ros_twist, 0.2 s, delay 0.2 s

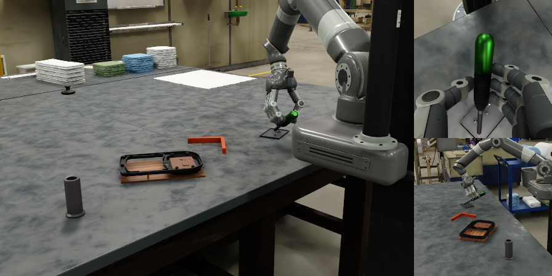R 518 -287 85, -41 25 -88, 51 86 1, 24, tips 0 -26 175, 30 22 178, 0 21 178, -30 21 177. Base. Camera -533 1065 542, 70 -64 -30, -68 -73 -1

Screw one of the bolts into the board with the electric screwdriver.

twist: {linear: {x: 0.016, y: 0.002, z: -0.004}, angular: {x: 0.00, y: 0.00, z: 0.00}}
gripper: {position: 0.009}
thumb: {thumb_x: 0.000, thumb_y: 0.000, thumb_z: 0.000}
index: {index_x: 0.000, index_y: 0.000, index_z: 0.000}
middle: {middle_x: 0.000, middle_y: 0.000, middle_z: 0.000}
ring: {ring_x: 0.000, ring_y: 0.007, ring_z: 0.008}
cmd_vel: {linear: {x: 0.000, y: 0.000}, angular: {z: 0.00}}
